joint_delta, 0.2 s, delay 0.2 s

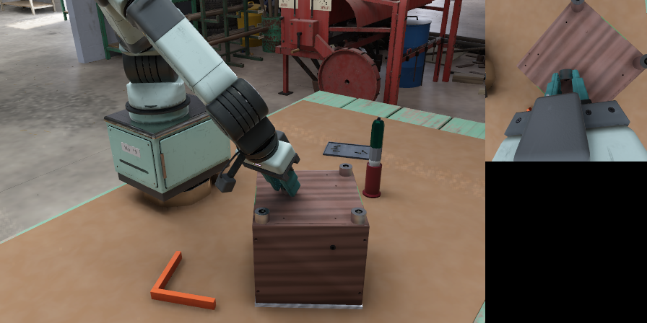R joints 53 48 42 103 3 49 -110, 450 -99 214, 0 55 -83, 100 0 0, 25. Camera 890 -694 634, -61 66 -45, 75 66 -4

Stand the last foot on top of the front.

R310374363557364422691475
